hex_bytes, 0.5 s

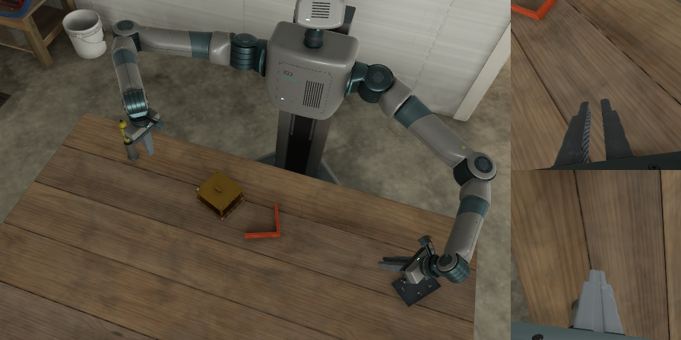R -361 1281 961, 0 100 0, -59 0 -81, 0. L 472 1367 564, -48 79 37, 73 13 67, 16. Base. Camera 1468, 2 82 57, 100 -2 0

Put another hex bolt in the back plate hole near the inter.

800800800800800800FF13EA9D168C9119AB4DBDF9800800800
